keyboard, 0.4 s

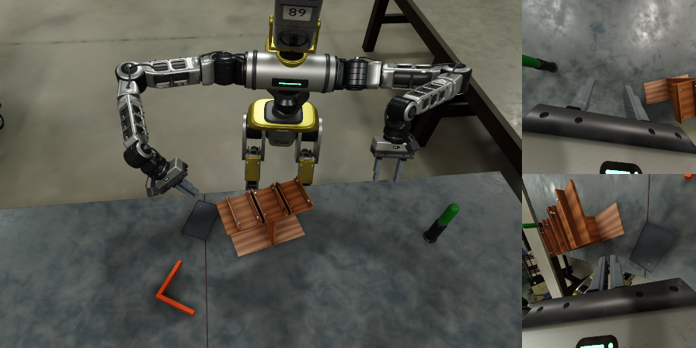R -185 910 644, 65 76 -7, -75 63 -21, 6. L 394 819 645, -2 91 -42, -100 0 4, 50. Base. Camera 1880, 2 78 62, 100 -3 0

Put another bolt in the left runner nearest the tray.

R> d42 r48 s1 i24 e23 j5 x6
